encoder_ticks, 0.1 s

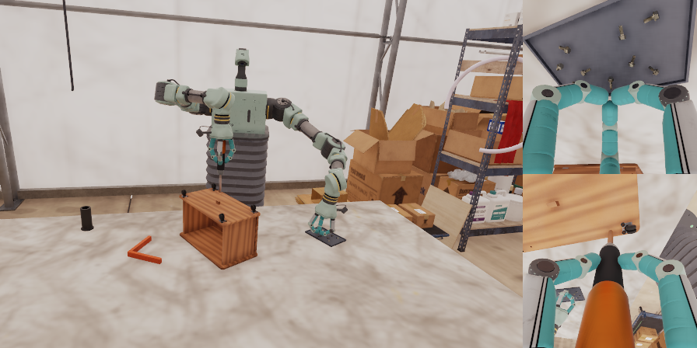R joints 104 15 -96 82 -112 107 32, 542 -39 308, 3 0 -100, -100 1 -3, 22, tips 0 -20 144, 16 9 144, -17 9 144. L joints 60 44 -69 59 -126 93 33, 556 379 22, -3 -17 -98, 64 75 -15, 5, tips 0 10 132, 9 -5 133, -9 -5 132. Torso joints 392. Base. Camera 1886 92 705, -95 2 -31, 0 100 6
3234,2221,956,2982,773,3270,2417,22,0,-20,144,16,9,144,-17,9,144,2726,2551,1264,2723,618,3107,2425,5,0,10,132,9,-5,133,-9,-5,132,392,0,0,2048

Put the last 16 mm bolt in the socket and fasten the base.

3243,2218,956,2976,778,3278,2410,8,0,8,127,-18,-10,116,17,-10,116,2725,2551,1264,2723,618,3106,2425,5,0,11,132,10,-6,133,-9,-5,132,393,0,0,2048
